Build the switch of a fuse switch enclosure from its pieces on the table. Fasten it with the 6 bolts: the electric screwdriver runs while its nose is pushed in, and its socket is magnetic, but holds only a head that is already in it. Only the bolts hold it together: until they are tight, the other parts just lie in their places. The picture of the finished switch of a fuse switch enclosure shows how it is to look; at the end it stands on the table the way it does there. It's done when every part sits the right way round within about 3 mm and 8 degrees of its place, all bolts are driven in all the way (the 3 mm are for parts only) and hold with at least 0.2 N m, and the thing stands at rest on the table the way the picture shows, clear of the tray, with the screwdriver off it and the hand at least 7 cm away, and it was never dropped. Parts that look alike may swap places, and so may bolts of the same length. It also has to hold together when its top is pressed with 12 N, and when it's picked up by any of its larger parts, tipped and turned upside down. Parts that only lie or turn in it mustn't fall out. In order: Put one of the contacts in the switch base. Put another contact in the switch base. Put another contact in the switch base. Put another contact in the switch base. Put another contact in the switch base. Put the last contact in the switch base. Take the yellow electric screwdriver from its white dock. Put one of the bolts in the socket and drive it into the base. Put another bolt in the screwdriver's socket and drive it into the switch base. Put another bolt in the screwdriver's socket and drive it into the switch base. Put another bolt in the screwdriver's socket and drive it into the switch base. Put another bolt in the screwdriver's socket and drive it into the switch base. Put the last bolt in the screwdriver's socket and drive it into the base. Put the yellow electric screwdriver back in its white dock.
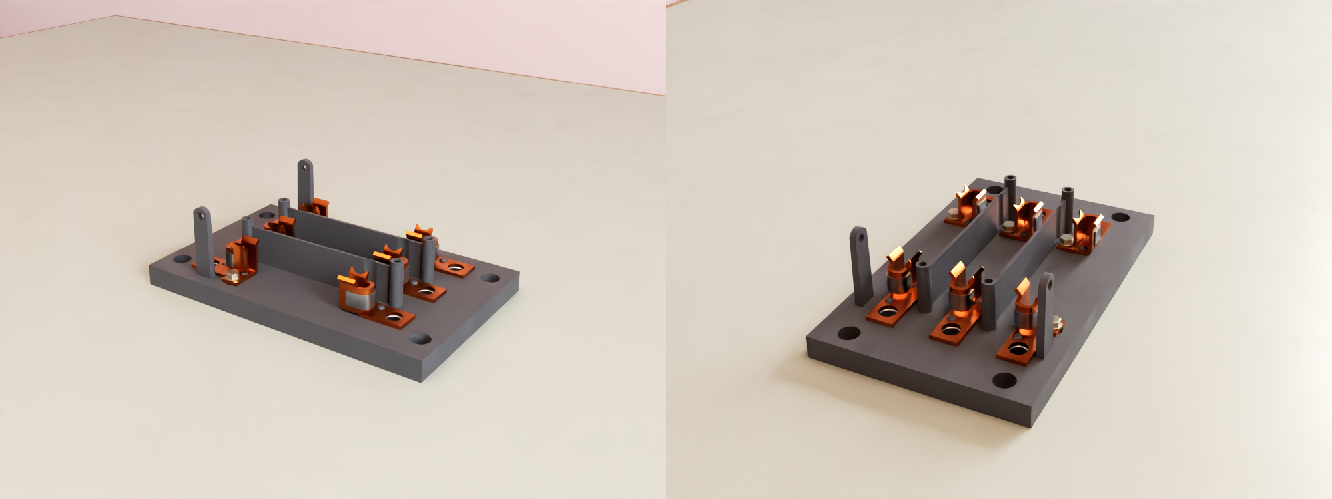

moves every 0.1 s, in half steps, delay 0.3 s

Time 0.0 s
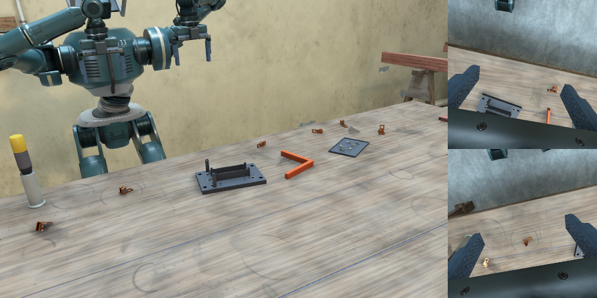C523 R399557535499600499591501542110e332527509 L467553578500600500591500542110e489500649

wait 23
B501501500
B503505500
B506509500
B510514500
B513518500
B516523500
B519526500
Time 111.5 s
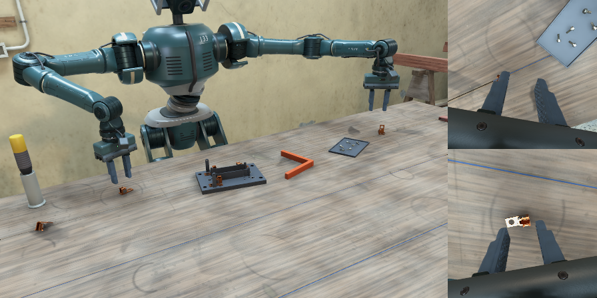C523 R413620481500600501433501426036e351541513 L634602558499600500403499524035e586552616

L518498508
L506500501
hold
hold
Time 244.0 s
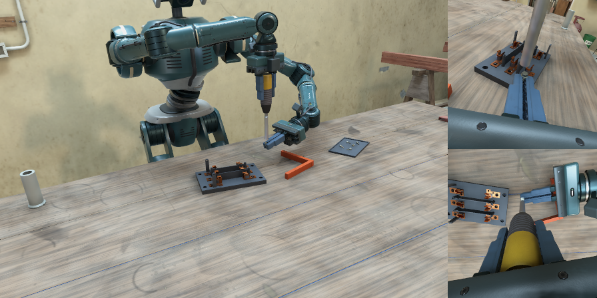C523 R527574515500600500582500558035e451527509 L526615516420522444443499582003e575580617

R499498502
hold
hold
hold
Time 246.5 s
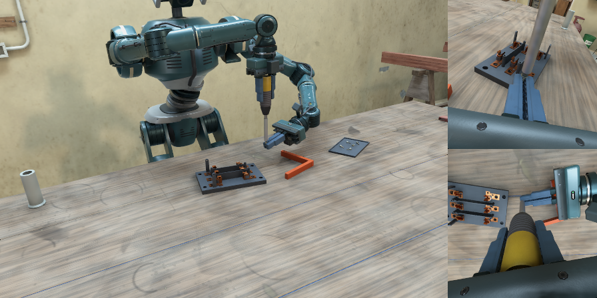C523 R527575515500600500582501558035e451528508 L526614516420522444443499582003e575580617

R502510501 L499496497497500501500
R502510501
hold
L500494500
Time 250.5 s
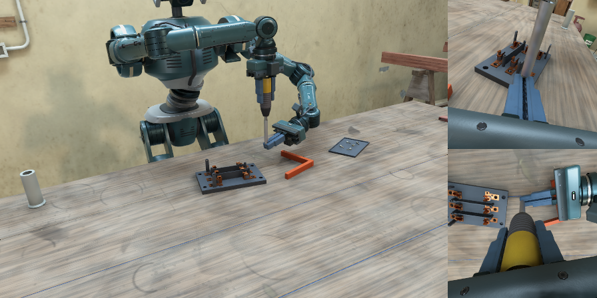C523 R527576516500600499582501558035e451527508 L526615516420522444443500582003e575580617

R501482494
hold
hold
hold
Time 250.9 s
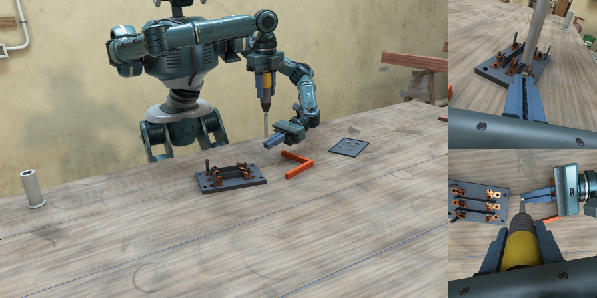C523 R527572514500600500582500558035e451525509 L526614516420522444443500582003e575580617

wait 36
R499504502
R499514502
R501516503
R501514503
R500508504
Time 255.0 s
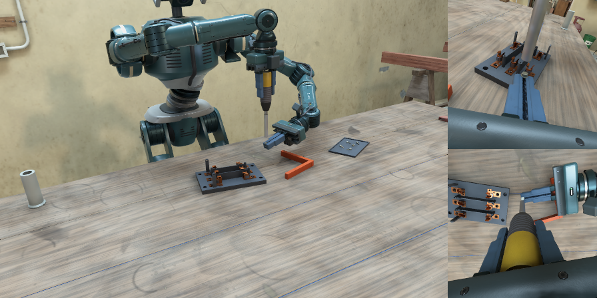C523 R527572514500600500582500558035e451525509 L526614516420522444443500582003e575580617

hold
R500498500
hold
hold
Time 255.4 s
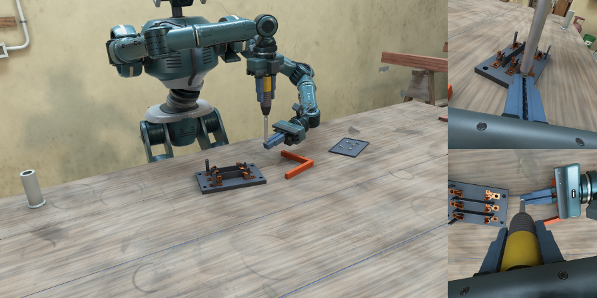C523 R527575515500600500582501558035e451527509 L526614516420522444443500582003e575580617

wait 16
R500502500
R499506502
R499510502
R500510500
R500510500
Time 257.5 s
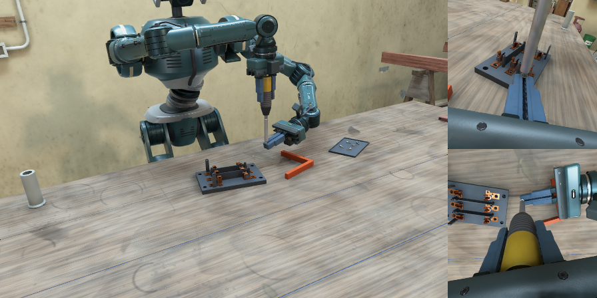C523 R527576515500600500582500558035e451527508 L526614516420522444443500582003e575580617

R500512500
R500510500
R500508500
hold
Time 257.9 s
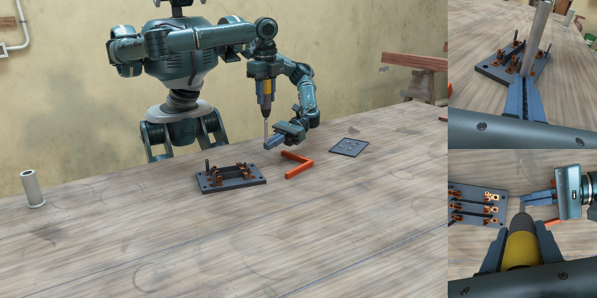C523 R527577515500600500582500558035e451528508 L526615516420523444443500582003e575580617

hold
R500498500
R501494498
R503496499
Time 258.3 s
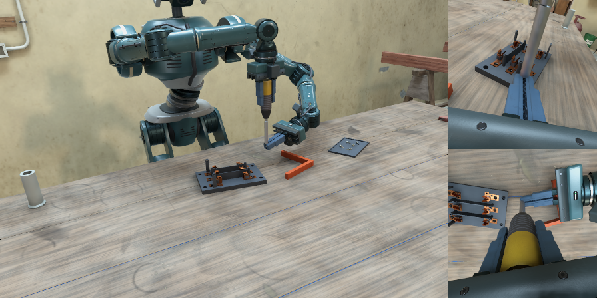C523 R527578515499600500582501558034e451528508 L526615516420523444443499582002e575580617

hold
R502500501
hold
hold
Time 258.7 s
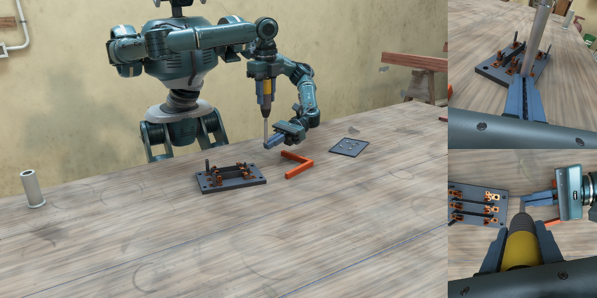C523 R527577515499600500582501558034e452528509 L526615516420522444443500582002e575580617

hold
hold
hold
hold
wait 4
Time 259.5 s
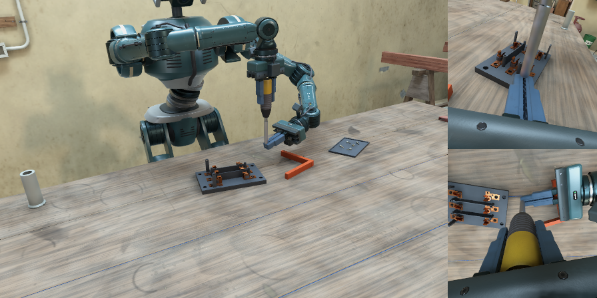C523 R527577515499600500582501558034e452528509 L526615516420522444443500582002e575580617

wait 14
L498498499500500500514
L498500499500500500511
hold
hold
hold
R500490500
R498478499
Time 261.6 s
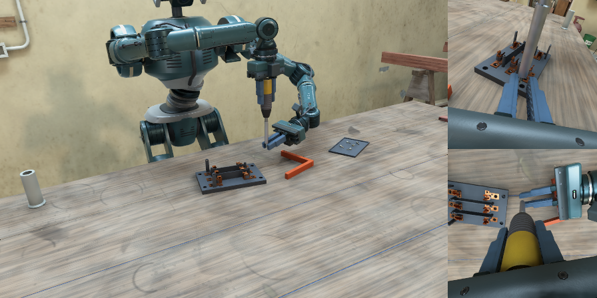C523 R527577515499600499582501558034e452528509 L526615516420522444443499582013e575580617

R498470499
R497470501
R499476502
hold
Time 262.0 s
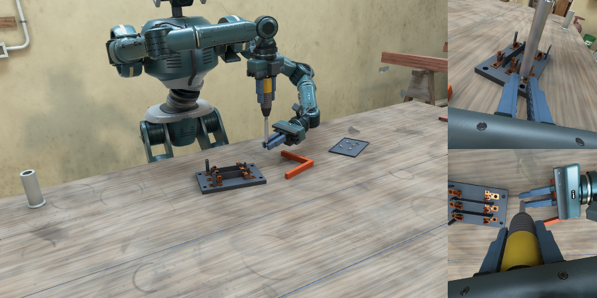C523 R527575515500600500582500558034e451527509 L526615516420522444443499582013e575580617

hold
hold
hold
hold
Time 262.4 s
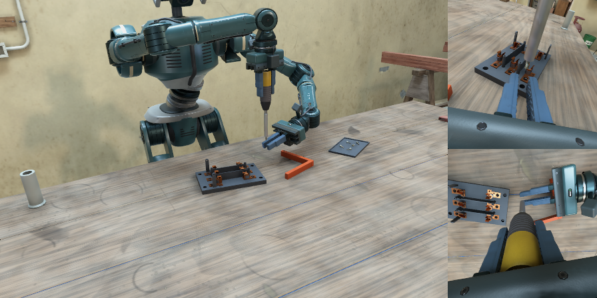C523 R527571515500600500582500558034e451525509 L526615516420522444443500582013e575580617

hold
hold
hold
hold
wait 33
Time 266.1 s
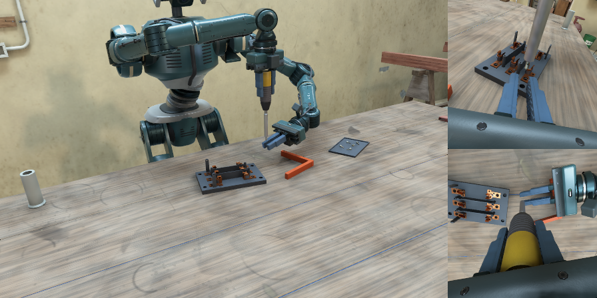C523 R527571515500600500582501558034e451525509 L526615516420522444443499582013e575580617

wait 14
R496498500 L506498506
R484502496 L521494516
R470506492 L536490525498502495500
R456508489 L551484527496504482500
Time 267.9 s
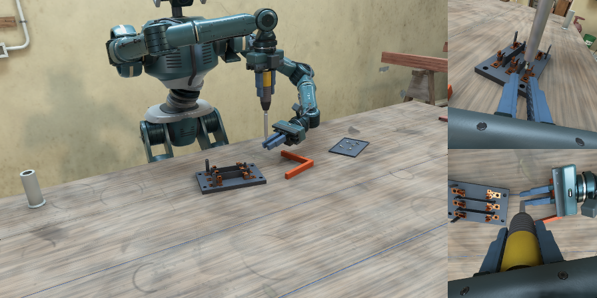C523 R527571515500600500582501558034e451525509 L526615516420522444443499582013e575580617

R443508486 L561486525492508466500
R432508482 L567498524488514452500
R428510480 L569508520489520443500
R435516481 L571510521490522441500
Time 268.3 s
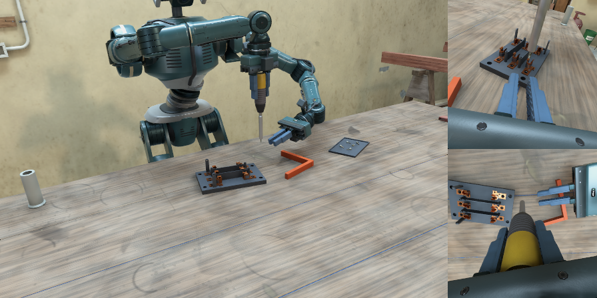C523 R519573513500600499582500558034e442526503 L535612521421528445444506583013e578573622

R449524485 L572508522491526442500
R468532491 L575508522493530443500
R487536495 L575506522495532444500
R496534500 L574504523496534447500
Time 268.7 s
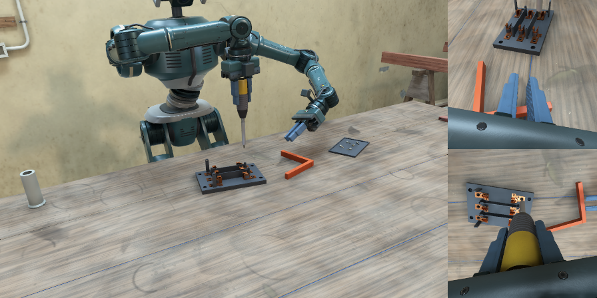C523 R507576509500600499582500558034e432527497 L548613525429551451462530587013e581566623

R497524501 L575504526497536448500
R500510500 L577504527501540450500
L578504525502542451500
L576504524506544453500
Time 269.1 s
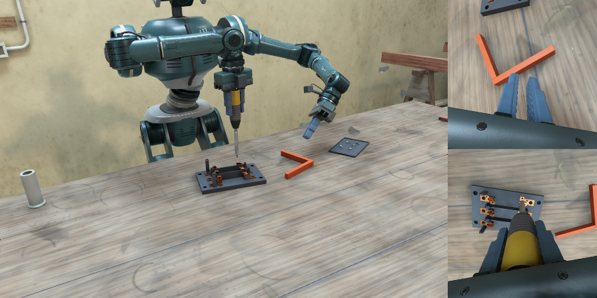C523 R502583508500600500582501558034e427531495 L564614530446575463499543590013e583561623

L578504525509544455500e505484480
L579504524513546457500
L575508522515546460500
L565520519515542465500
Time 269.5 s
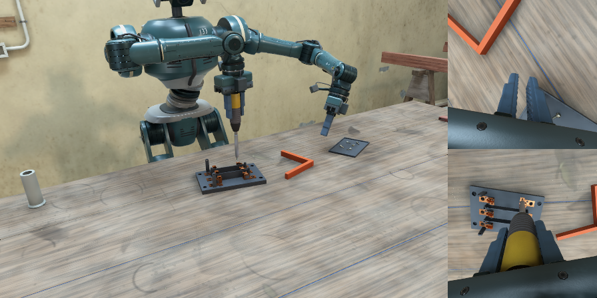C523 R502585508500600500582501558034e427532495 L580615535467592478541535584013e584558620

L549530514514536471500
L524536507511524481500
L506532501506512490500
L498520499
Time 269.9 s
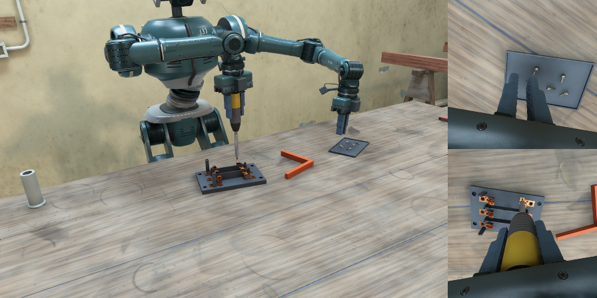C523 R502585508500600500582501558034e427532495 L596617539491599494574510567013e584556615

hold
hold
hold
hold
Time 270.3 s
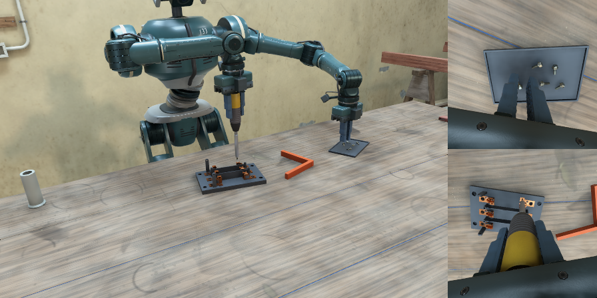C523 R502585508500600500582501558034e427532495 L599623540500600500582500558013e584558613

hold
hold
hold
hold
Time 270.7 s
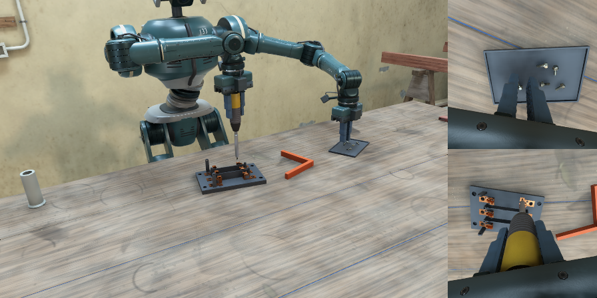C523 R502585508500600500582501558034e427532495 L599623540500600500581500558013e584558613

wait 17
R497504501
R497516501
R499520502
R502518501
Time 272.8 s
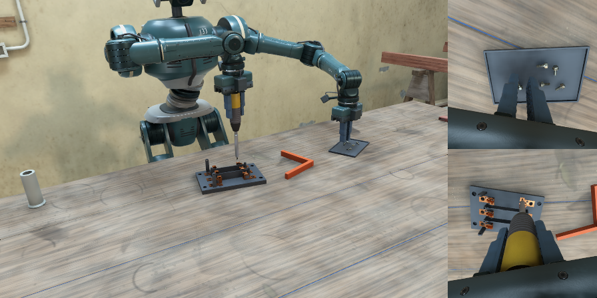C523 R502585508500600500582501558034e427532495 L599623540500600500581500558013e584558613

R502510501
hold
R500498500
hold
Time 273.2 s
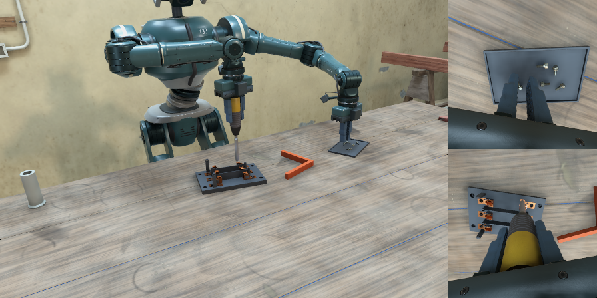C523 R502589508500600500582500558034e427534495 L599623540500600500581500558013e584558613

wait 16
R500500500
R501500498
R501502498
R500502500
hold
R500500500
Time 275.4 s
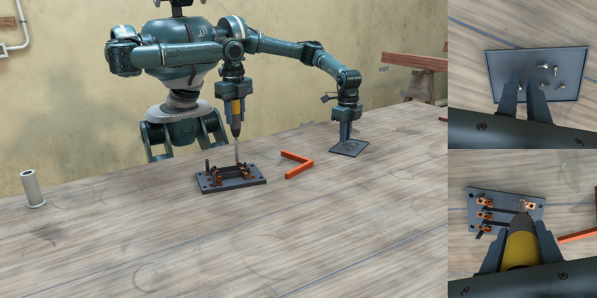C523 R502590508500600500582501558034e427535495 L599623540500600500581500558013e584558613

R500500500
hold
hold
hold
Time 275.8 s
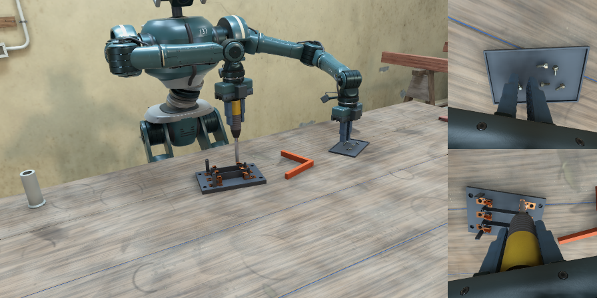C523 R502590508500600500582501558034e427535495 L599623540500600500581500558013e584558613

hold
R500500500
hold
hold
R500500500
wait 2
